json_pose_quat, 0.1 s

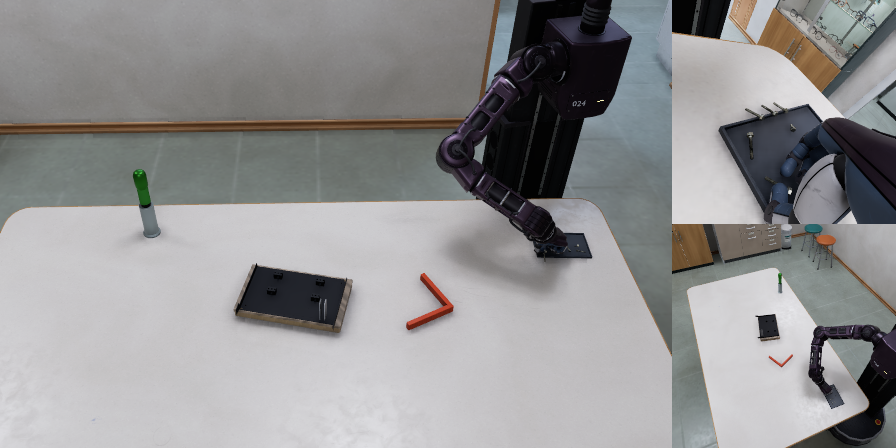R 318 -150 1, -13 -2 -99, -22 98 1, 2, tips 15 29 91, 15 50 92, 5 37 62, -8 34 56, -18 33 50. Base. Camera 1550 -1028 1328, -73 17 -66, 22 97 1
{"arm": {"position": [0.318, -0.150, 0.001], "rotation": [0.068, 0.109, -0.992, 0.005], "gripper": 0.002, "thumb": [0.015, 0.029, 0.091], "index": [0.015, 0.050, 0.092], "middle": [0.005, 0.037, 0.062], "ring": [-0.008, 0.034, 0.056], "little": [-0.018, 0.033, 0.050]}, "base": [0.000, 0.000, 0.000]}

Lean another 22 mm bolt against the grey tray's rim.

{"arm": {"position": [0.317, -0.147, 0.000], "little": [-0.017, 0.033, 0.050]}}
